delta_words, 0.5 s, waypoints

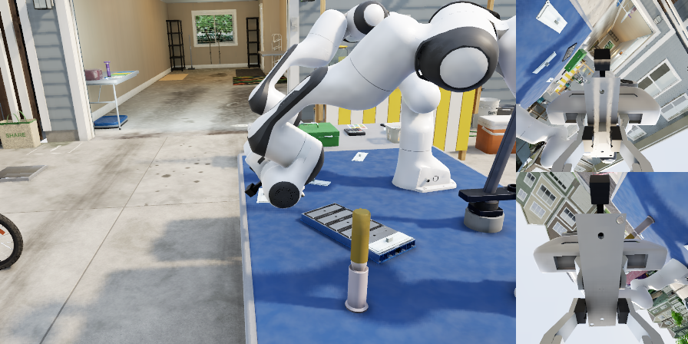R 50 331 1141, 7 0 -100, 71 71 5, 32. L 32 350 1118, -5 2 100, -70 -72 -2, 18. Camera 1322, -1 33 95, 100 3 0

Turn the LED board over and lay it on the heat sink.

R right 0 tipaway 0 close 5 L right 0 close 9
